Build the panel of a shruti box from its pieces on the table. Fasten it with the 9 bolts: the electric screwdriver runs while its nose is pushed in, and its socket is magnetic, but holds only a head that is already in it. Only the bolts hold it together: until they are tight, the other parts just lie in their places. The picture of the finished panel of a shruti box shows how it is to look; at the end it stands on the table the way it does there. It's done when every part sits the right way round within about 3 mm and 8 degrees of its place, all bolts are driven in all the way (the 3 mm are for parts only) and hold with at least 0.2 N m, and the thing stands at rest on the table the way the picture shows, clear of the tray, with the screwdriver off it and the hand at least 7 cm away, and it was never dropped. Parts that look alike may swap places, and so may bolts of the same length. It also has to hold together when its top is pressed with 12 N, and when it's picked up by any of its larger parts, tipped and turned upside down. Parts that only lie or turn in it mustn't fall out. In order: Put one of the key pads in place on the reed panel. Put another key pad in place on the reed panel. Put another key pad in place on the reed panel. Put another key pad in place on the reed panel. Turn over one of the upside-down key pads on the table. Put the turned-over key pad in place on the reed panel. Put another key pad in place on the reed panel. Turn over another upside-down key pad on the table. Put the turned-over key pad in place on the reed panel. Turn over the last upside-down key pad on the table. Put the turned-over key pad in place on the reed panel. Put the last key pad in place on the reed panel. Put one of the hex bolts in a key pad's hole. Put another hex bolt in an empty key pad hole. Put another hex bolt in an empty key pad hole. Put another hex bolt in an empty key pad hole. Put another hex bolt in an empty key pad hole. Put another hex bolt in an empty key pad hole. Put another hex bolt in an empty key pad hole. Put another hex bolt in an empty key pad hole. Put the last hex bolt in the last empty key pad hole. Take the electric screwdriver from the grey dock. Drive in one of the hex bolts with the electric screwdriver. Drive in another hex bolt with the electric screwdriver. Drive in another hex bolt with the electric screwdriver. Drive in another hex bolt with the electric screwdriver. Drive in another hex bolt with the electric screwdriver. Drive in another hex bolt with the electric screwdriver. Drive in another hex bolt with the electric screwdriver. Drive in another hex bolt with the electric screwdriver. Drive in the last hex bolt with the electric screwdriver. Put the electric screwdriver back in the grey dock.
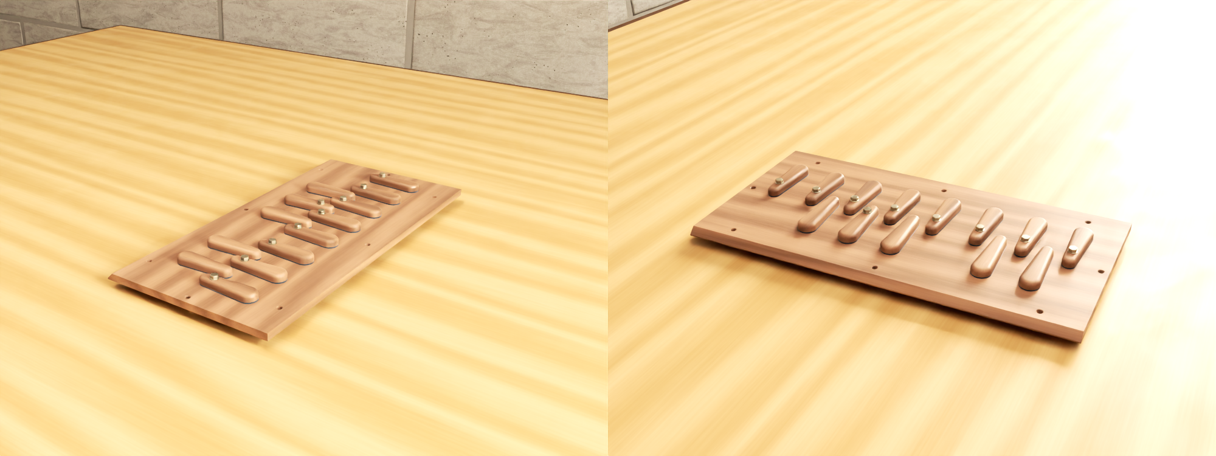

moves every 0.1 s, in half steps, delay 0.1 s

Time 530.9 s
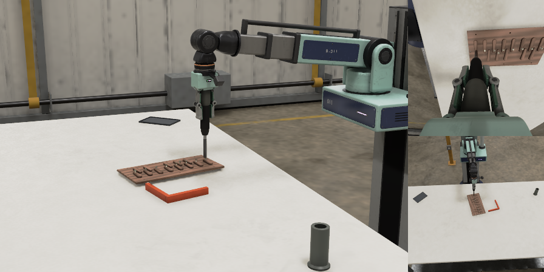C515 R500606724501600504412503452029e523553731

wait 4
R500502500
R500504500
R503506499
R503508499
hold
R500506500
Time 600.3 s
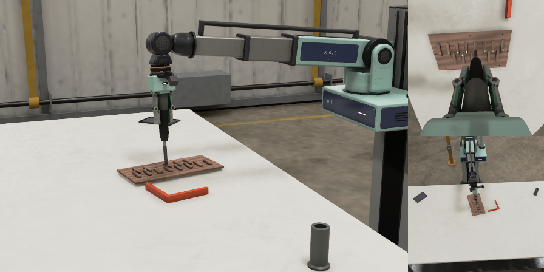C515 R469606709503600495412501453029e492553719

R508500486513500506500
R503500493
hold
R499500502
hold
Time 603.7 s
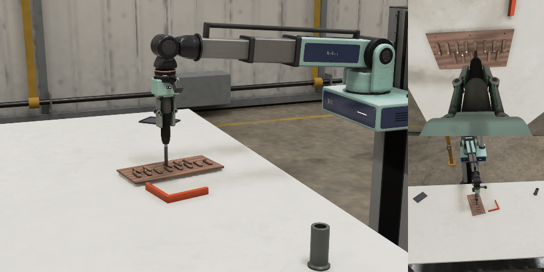C515 R470608706500600502412501453029e493554715

hold
hold
hold
hold
hold
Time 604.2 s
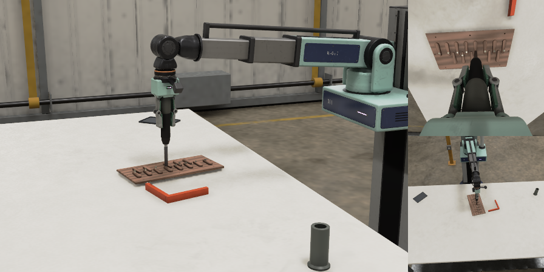C515 R470608706500600502412501453029e493555715

R500514500
hold
hold
hold
hold
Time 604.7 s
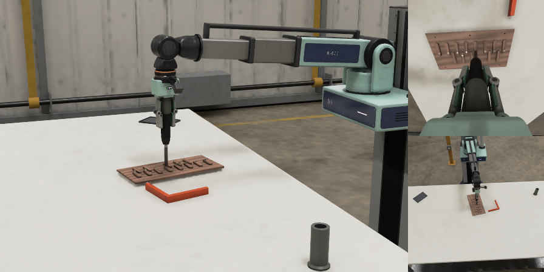C515 R470608706499600502412501453029e494555715

hold
hold
R498514499
hold
hold
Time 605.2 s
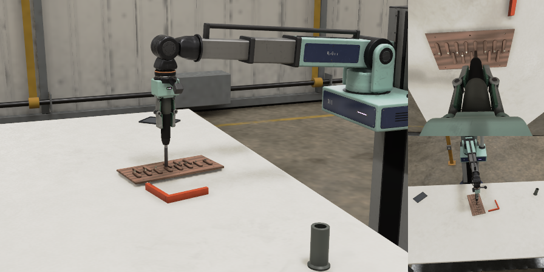C515 R470608706500600502412501453029e494555715

hold
hold
hold
R500514500
hold
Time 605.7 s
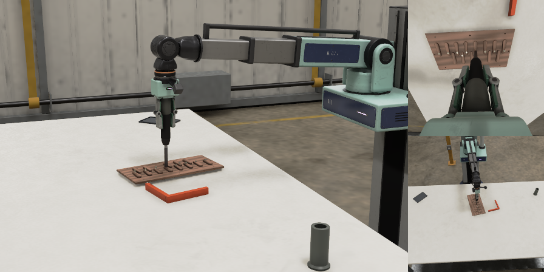C515 R470608706500600502412501453029e494555715

hold
hold
hold
hold
hold
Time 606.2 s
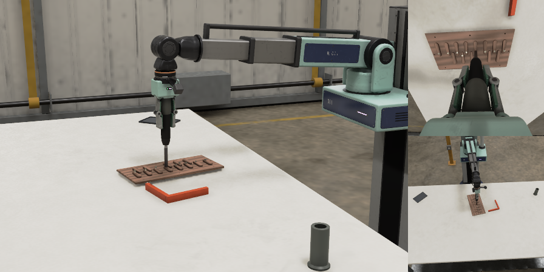C515 R470608706499600502412501453029e494555715

hold
hold
hold
hold
hold
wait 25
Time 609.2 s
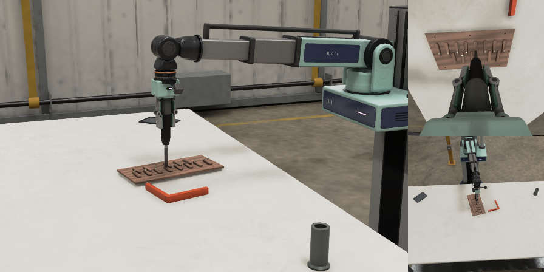C515 R470608706499600502412501453029e494555715

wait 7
R501506503499500502500
R506496507496500505500
R516494518488500512500
R529496530478500521500
R538506538472500529500
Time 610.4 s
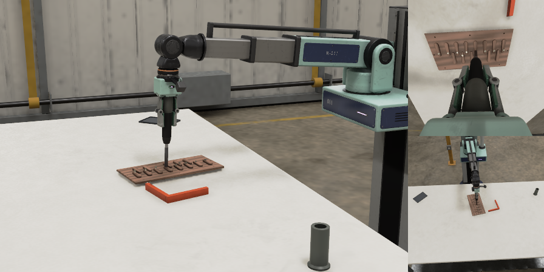C515 R473608709493600495412492453029e500555721

R541510541469500532500
R541514541469500532500
R540518539469500532500
R532510531476502525500
R522498520487502514500
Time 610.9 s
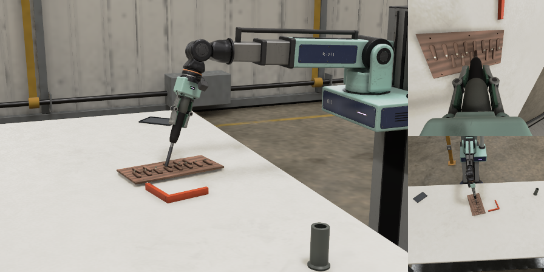C515 R482611718469591472419459459029e523562741

R501482507498500499500
R478474495506498487500
R453472482511498474500
R429476472514496462500
R416480466514496456500
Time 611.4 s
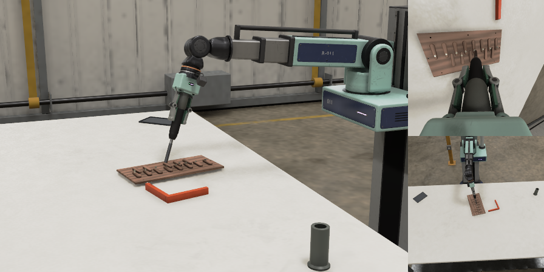C515 R476607716480595475415470457029e512556738

R408486465516494452500
R418492469514496456500
R433496474512496466500
R457498484508498477500
hold
